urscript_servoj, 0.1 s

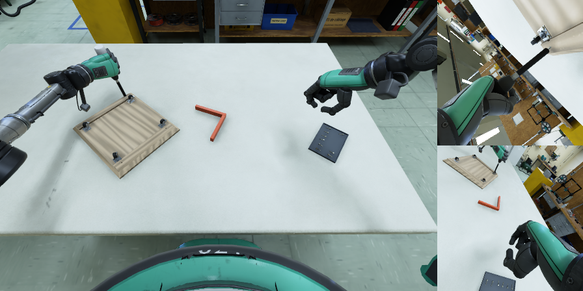R joints 21 53 -7 112 73 -78 -21, 469 -270 192, -1 0 -100, 71 71 0, 2, tips 17 35 106, 18 59 108, 6 43 74, -10 40 66, -22 39 60. L joints 58 37 -52 35 -20 30 -18, 759 407 158, 96 26 -10, -25 96 15, 0, tips 35 -64 102, 20 -37 68, 6 -36 68, -9 -32 64, -22 -31 61. Torso joints 281. Base. Head 0 52. Camera 112 0 562, 54 0 -84, 0 -100 0
servoj([0.3591, 0.9251, -0.1162, 1.9470, 1.2752, -1.3552, -0.3620]) # right
rq_move(250) # right
set_thumb([0.017, 0.035, 0.106]) # right
set_index([0.018, 0.059, 0.108]) # right
set_middle([0.006, 0.043, 0.074]) # right
set_ring([-0.010, 0.040, 0.066]) # right
set_little([-0.022, 0.039, 0.060]) # right
servoj([1.0173, 0.6520, -0.8997, 0.6049, -0.3555, 0.5303, -0.3082]) # left
rq_move(255) # left
set_thumb([0.035, -0.064, 0.102]) # left
set_index([0.020, -0.037, 0.068]) # left
set_middle([0.006, -0.036, 0.068]) # left
set_ring([-0.009, -0.032, 0.064]) # left
set_little([-0.022, -0.031, 0.061]) # left
set_torso([0.281])
set_base([0.000, 0.000, 0.0000])
set_head([0.0012, 0.9076])

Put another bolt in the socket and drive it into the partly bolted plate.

servoj([0.3570, 0.9258, -0.1145, 1.9483, 1.2757, -1.3546, -0.3619]) # right
rq_move(251) # right
set_thumb([0.017, 0.034, 0.106]) # right
set_middle([0.006, 0.044, 0.074]) # right
set_little([-0.021, 0.039, 0.060]) # right
servoj([1.0054, 0.6649, -0.8995, 0.6316, -0.3545, 0.5181, -0.3036]) # left
set_thumb([0.035, -0.066, 0.102]) # left
set_index([0.021, -0.046, 0.057]) # left
set_middle([0.005, -0.045, 0.060]) # left
set_ring([-0.010, -0.041, 0.055]) # left
set_little([-0.022, -0.039, 0.048]) # left
set_base([0.000, 0.000, -0.0001])
set_head([0.0027, 0.9076])
